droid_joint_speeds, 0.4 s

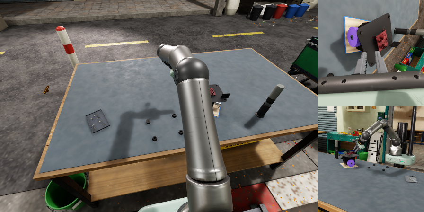R joints 5 50 6 61 -45 88 -151, 654 -167 178, -23 -65 -72, -24 -68 69, 19. Torso joints 430. Base. Camera 12 135 683, 69 -13 -71, -18 -98 0

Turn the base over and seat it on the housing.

[-0.13, 0.12, -0.13, 0.03, -0.19, 0.06, 0.13, 0.83, 0.000, 0.000, 0.000, 0.000]
